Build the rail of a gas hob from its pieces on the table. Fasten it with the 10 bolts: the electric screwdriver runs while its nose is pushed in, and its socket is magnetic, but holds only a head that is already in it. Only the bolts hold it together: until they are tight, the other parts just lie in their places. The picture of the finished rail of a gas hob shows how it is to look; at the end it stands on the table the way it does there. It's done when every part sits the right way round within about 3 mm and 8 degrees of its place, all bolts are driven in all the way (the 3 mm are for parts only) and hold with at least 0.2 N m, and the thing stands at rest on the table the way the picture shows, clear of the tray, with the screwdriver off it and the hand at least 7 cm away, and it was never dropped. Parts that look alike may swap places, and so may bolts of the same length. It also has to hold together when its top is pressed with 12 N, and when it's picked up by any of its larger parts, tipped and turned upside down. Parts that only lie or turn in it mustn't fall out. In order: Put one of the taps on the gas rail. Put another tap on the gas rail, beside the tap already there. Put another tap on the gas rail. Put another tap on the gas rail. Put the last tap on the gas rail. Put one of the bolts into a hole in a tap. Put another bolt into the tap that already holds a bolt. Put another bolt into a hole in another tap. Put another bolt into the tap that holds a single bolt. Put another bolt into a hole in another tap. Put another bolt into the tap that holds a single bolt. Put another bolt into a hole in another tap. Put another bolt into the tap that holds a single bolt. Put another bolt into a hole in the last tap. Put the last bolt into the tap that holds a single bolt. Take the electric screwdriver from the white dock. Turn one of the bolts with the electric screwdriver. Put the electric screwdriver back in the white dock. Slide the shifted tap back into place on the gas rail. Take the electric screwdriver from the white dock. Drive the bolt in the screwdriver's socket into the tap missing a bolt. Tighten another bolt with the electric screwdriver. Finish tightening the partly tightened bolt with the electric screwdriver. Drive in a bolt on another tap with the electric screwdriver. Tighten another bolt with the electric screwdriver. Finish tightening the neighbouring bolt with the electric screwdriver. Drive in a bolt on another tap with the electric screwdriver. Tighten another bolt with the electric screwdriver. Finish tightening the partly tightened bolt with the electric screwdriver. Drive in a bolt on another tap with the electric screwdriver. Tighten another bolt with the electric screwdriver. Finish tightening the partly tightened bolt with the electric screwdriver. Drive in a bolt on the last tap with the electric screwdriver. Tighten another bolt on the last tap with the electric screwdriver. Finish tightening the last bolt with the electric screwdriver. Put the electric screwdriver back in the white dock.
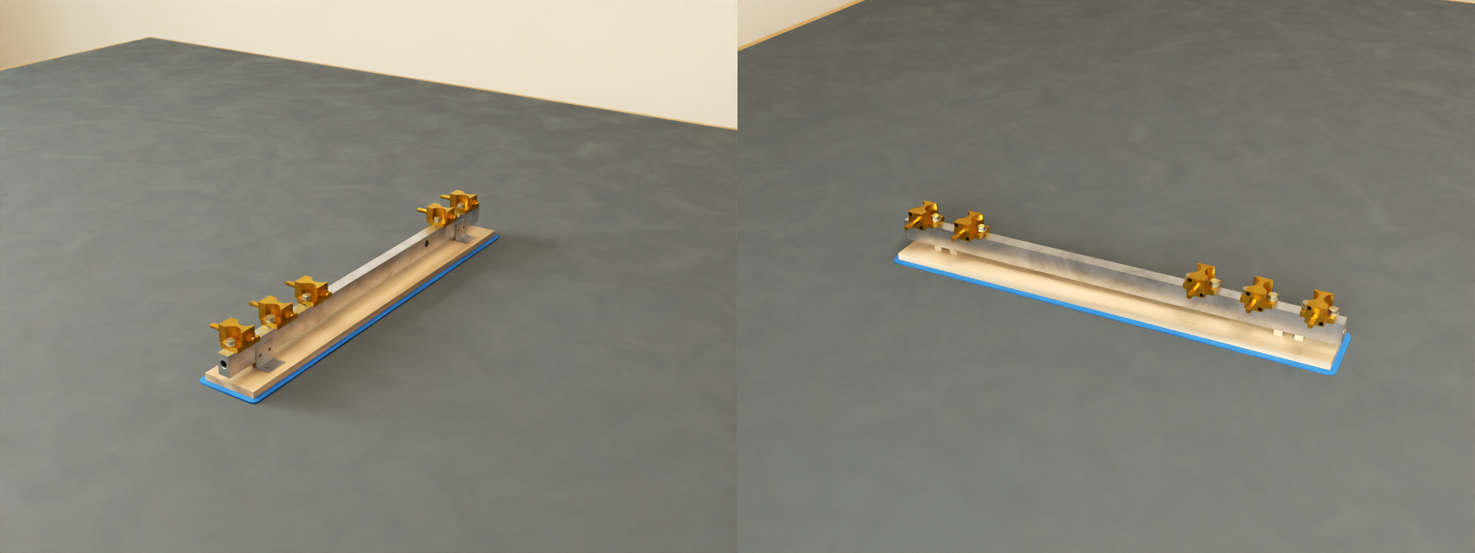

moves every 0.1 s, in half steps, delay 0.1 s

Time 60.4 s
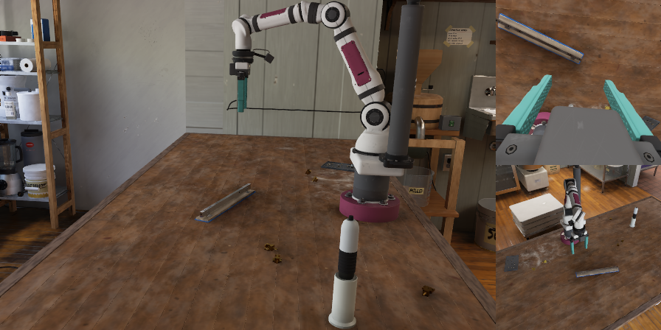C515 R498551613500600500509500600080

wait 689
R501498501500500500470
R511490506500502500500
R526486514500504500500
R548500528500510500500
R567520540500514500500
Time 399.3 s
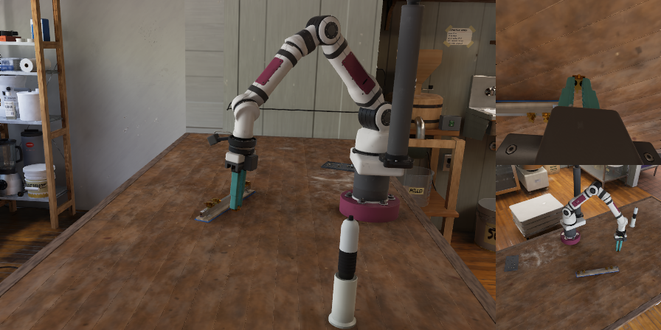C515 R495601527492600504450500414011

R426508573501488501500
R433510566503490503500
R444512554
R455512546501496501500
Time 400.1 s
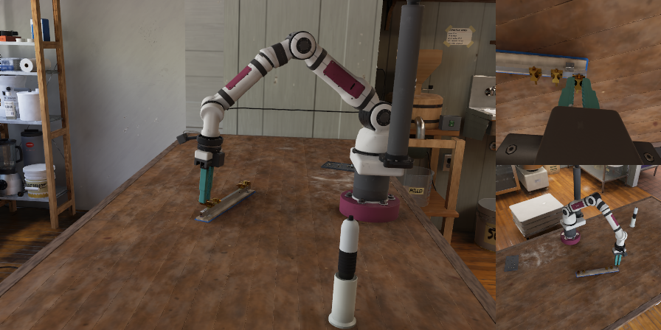C515 R475606548491600504458500409011

hold
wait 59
R500504500
R500512500
R499518499
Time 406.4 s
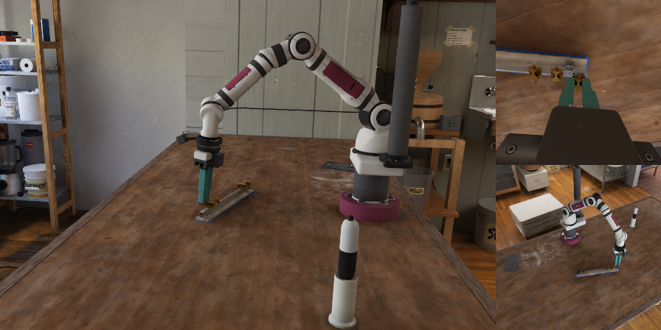C515 R474606548491600504458500409011

R497518500
R500516500
R500512500
R500508500
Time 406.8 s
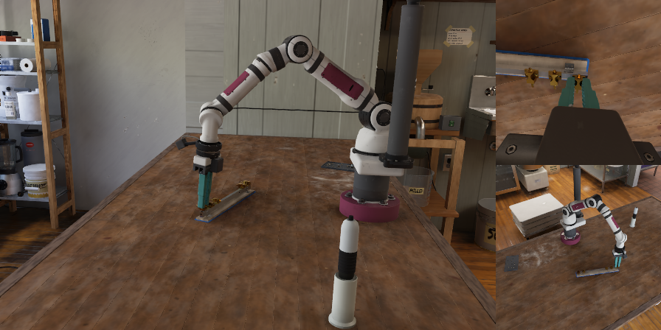C515 R474610548491600504458500409011

R499506501
hold
hold
hold
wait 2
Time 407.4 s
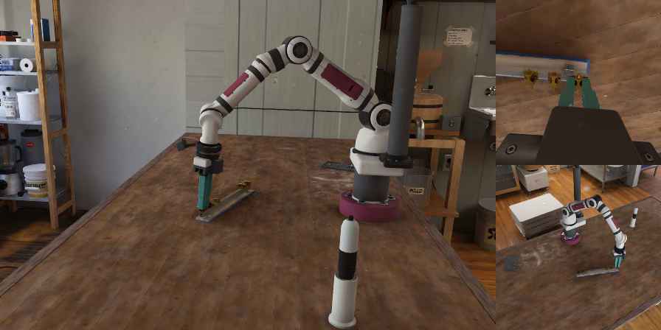C515 R474610548491600504458500409011

hold
hold
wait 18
R499506501500500500500
R497506503496500490500
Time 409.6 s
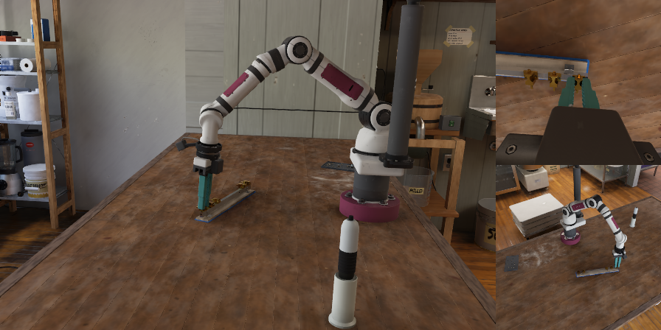C515 R474610548491600504458500409011

R497504503491500483500
R497504503493500487500
R499504501497500494500
R500504500
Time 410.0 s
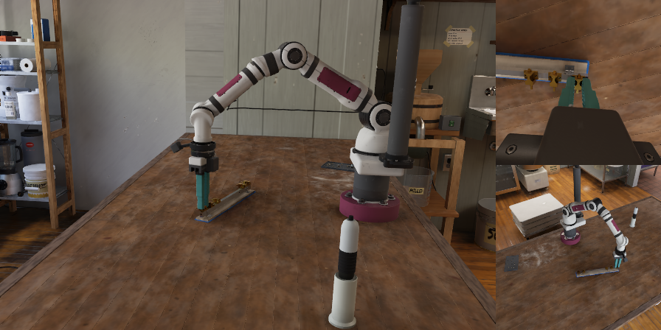C515 R474610548501600499458499409011

R503504500501500501500
R504504501503500506500
R506504500503500506500
hold
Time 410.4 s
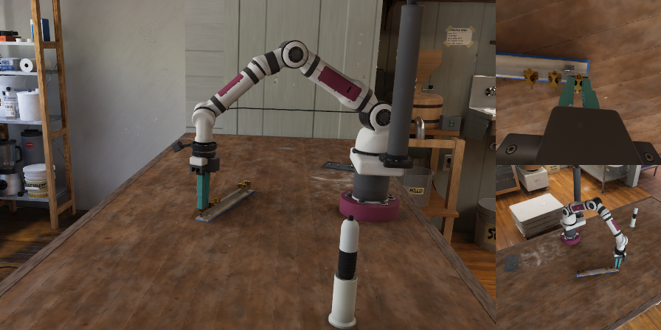C515 R474610548497600500458499409011

R506506500503500500500
hold
R504506499500500500500
R503506497
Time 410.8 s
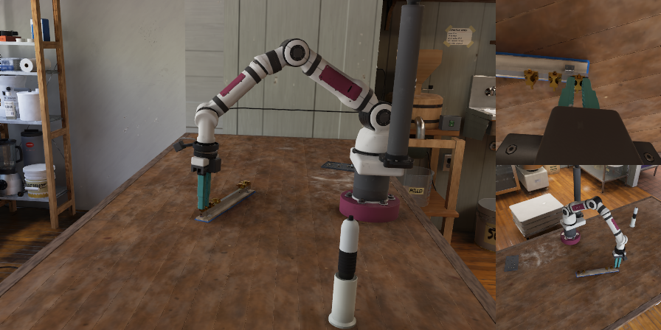C515 R474610548496600501458499409011

R503506494
R503506494500500500500
hold
R503506497499500501500
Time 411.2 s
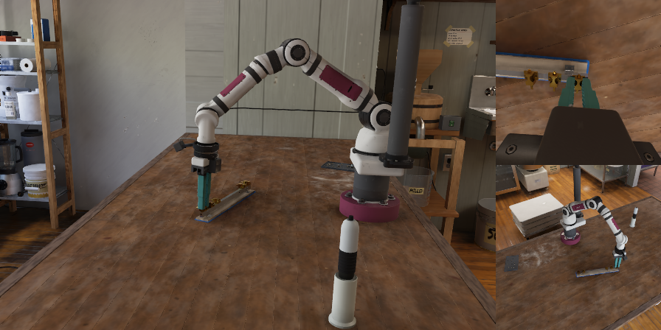C515 R474610548495600502458500409011

R504506499
R506506500499500501500
R506506500501500501500
R506506500503500503500
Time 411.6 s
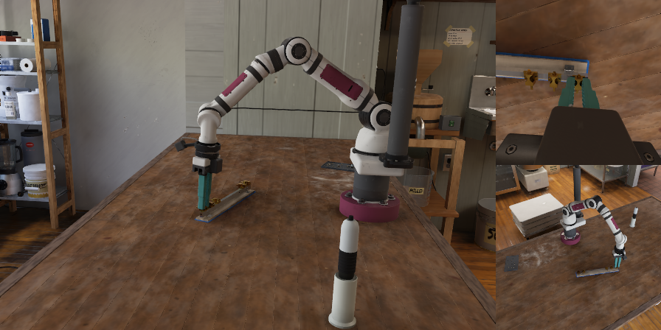C515 R474610548493600502458499409011

R506506500503500503500
R504506499501500504500
R503506497503500503500
hold
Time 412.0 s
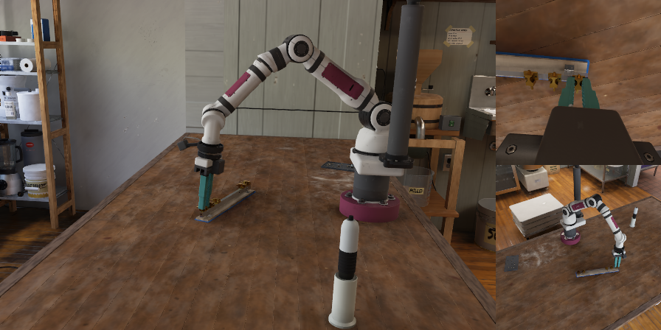C515 R474610548489599504458499409011

R501506499
R501506501497500497500
hold
hold
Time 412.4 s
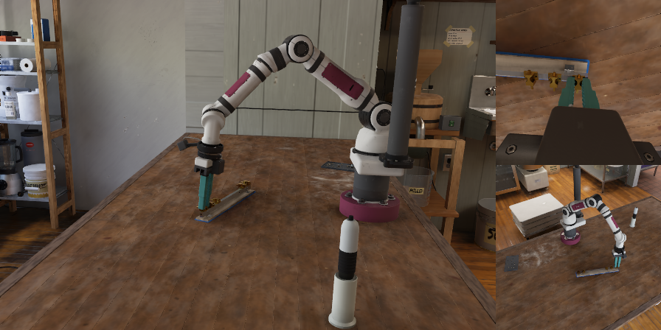C515 R474610548490599504458499409011

hold
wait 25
R500504500499500496500
R497502503496500487500
R494502503494500486500
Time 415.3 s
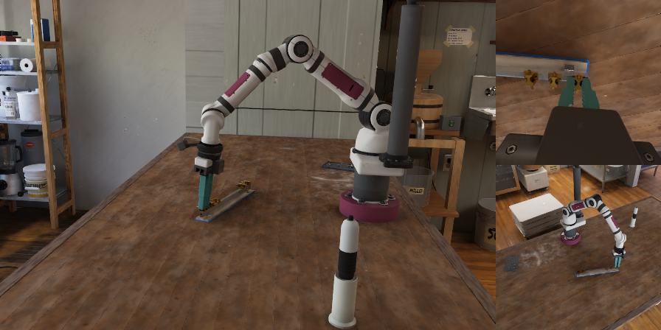C515 R474610548491600504458499409011

R496504501494500489500
R500504500496500493500
R500506500499500496500
R501506499
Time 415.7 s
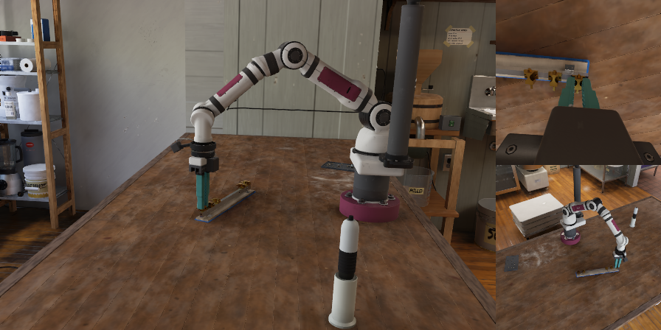C515 R474610548500600499458499409011

R501506499500500500500
R504506499500500503500
R506506500501500504500
R506506500501500504500
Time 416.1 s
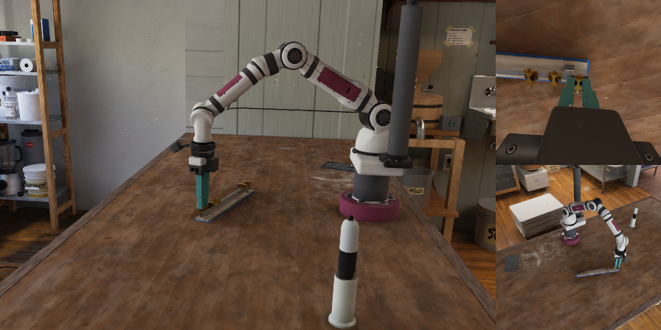C515 R474610548499600500457499409011

hold
R506506500501500499500
R504506499503500500500
R506506497
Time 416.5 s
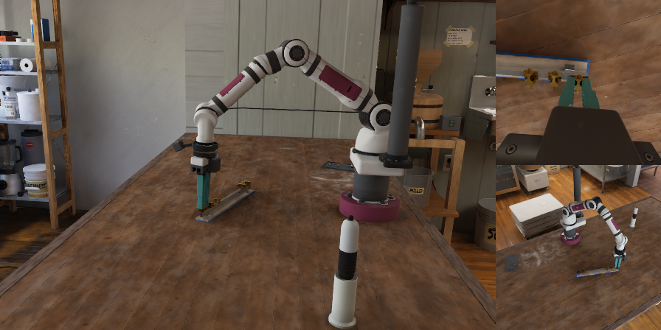C515 R474610548496600501457499409011

R504506496
R504506496499500499500
hold
R504506496499500501500
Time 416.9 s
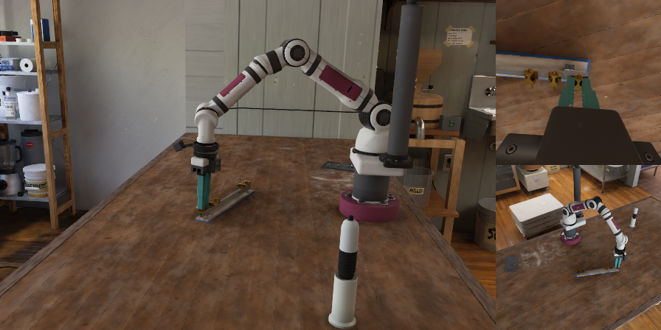C515 R474610548495600502458500409011

hold
R506506497500500500500
R506506500500500500500
R506506500500500503500
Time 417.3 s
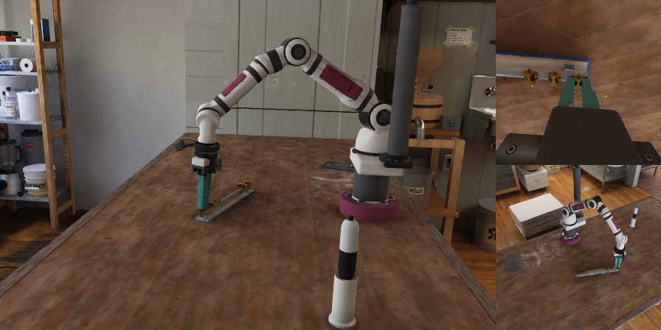C515 R474610548494600503458500409011

R506506500501500504500
R504506499503500503500
R504506499503500503500
R503506497
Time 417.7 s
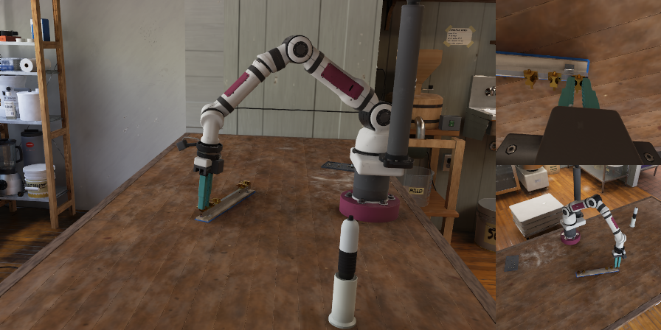C515 R474610548490599504458499409011

R504504499
R503504500
hold
hold
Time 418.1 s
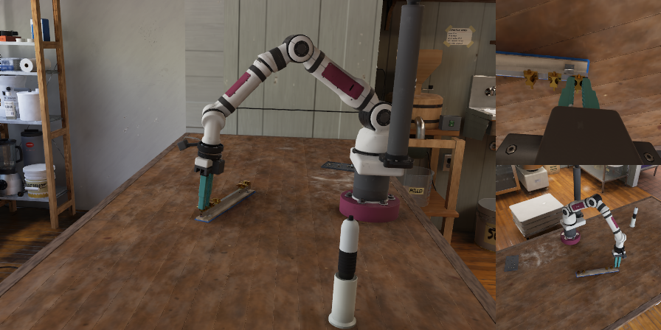C515 R474610548489599504458499409011

hold
hold
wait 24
R501504501499500496500
R500502503496500490500
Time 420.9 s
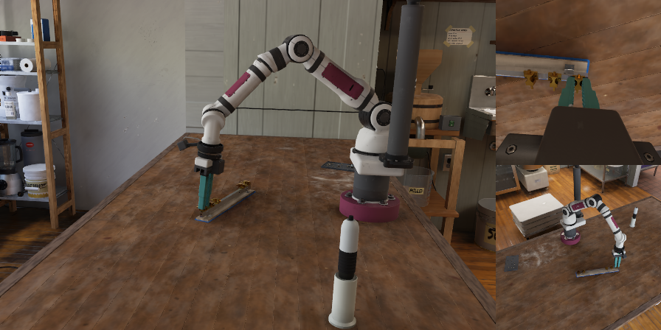C515 R474610548489599504458499409011

R499502504493500485500
R499502504494500486500
R499504501497500492500
R500506500499500496500
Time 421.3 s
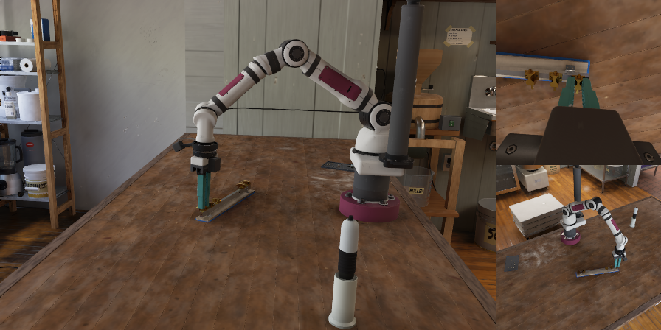C515 R474610548498600500458499409011

R501506499
R504506499
R504506499501500501500
R504504499501500501500
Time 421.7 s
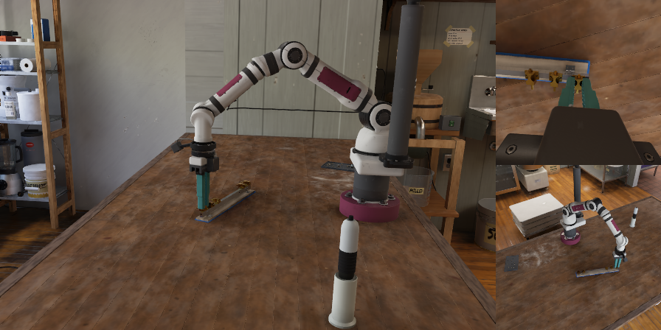C515 R474610548500600499458499409011

R506504500501500504500
hold
R504504499501500501500
hold
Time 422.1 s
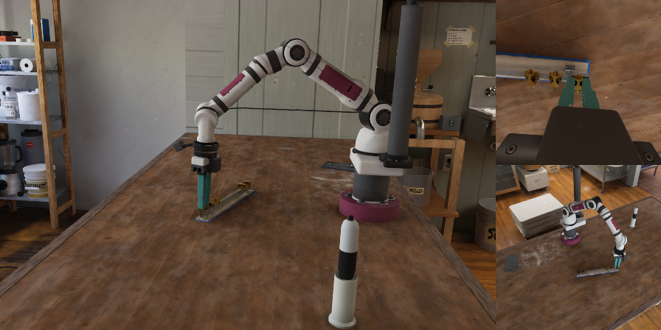C515 R474610548496600500458499409011

R503504497
R501506496
R500506494500500500500
hold
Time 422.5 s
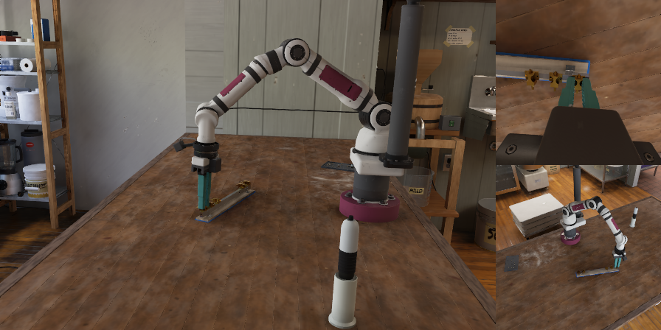C515 R474610548496600501458500409011

R501506496500500503500
hold
R503506497
R504506499499500501500
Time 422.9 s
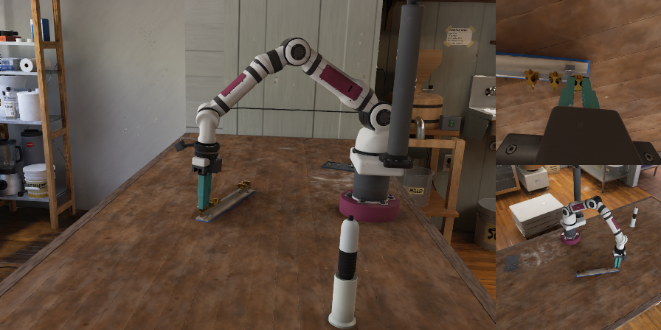C515 R474610548495600503457500410011

R504506501500500503500
R504506499501500504500
R504506499503500506500
R503506497504500504500
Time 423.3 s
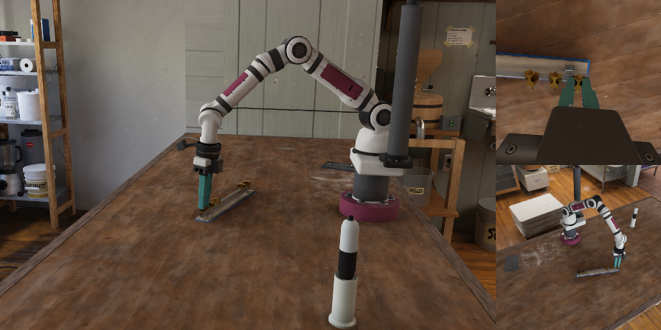C515 R474610548492600503457499410011

R503506497501500501500
R501506499
R501504499
hold
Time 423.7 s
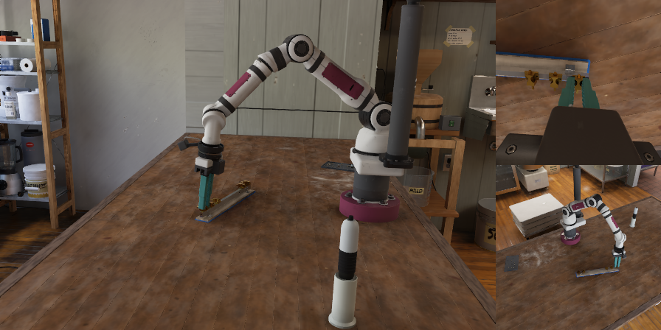C515 R474610548489599505457499410011

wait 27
R500504500500498497500
R499504501497498492500
R497502500494500486500
R496502501493502487500
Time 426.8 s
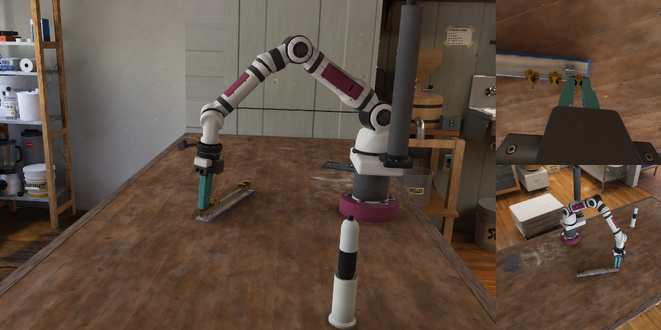C515 R474610548492600503458500409011

R496504499494500492500
R499504499496500493500
R500506497
R501506499
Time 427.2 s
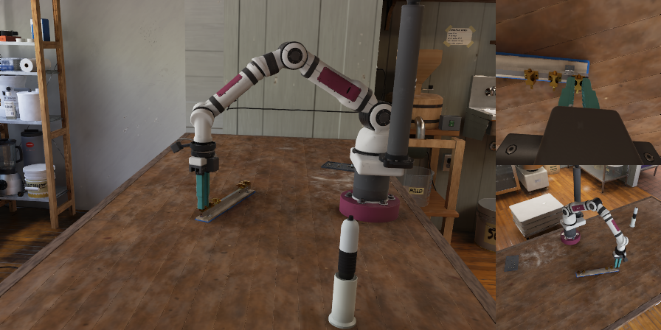C515 R474610548501600499458500409011

R503506497500500503500
R504506499501500504500
R506504500501500504500
R506504500501500501500
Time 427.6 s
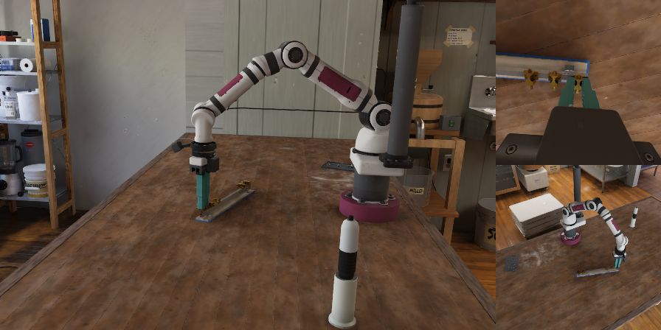C515 R474610548498600500457499410011

R504504499501500501500
hold
R503506497
R501506496500500500500
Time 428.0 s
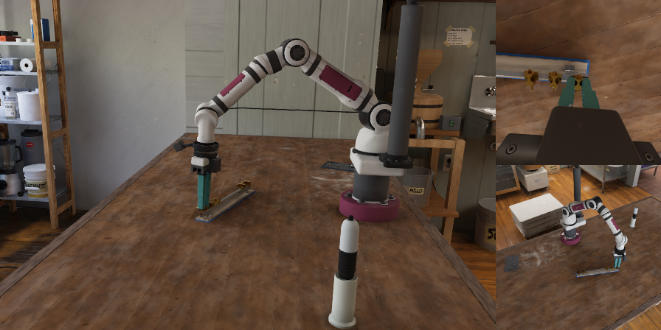C515 R474610548496600501457499410011

hold
hold
R501506496499500501500
R503506497500500503500
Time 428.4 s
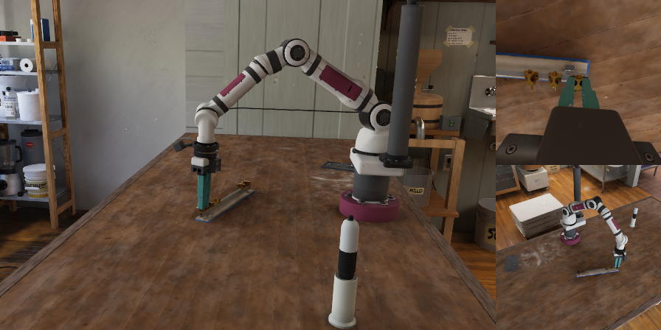C515 R474610548496600502457500410011

R504504499
hold
R506504500500500500500
R504504499501500504500
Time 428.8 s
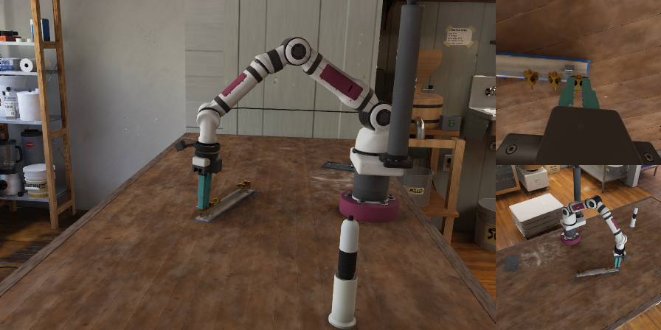C515 R474610548494600502457499409011

R504504499503500506500
R503504497503500506500
R501504496503500503500
hold
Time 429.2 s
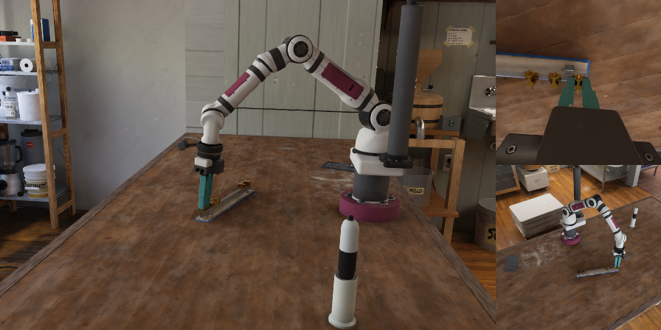C515 R474610548490599504457499409011

R500504497
hold
hold
hold
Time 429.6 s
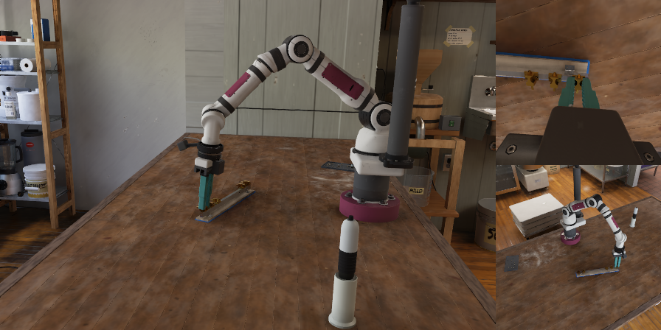C515 R474610548490599505457500410011

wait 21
R499504499500500500509
R500504500
hold
hold
R500502500
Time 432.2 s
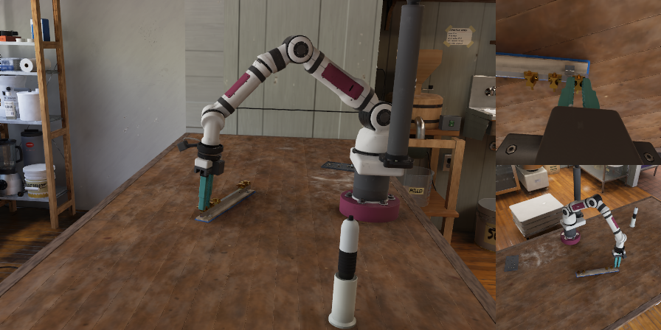C515 R474611548490599505457500410011

hold
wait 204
R500502500500500500518
hold
hold
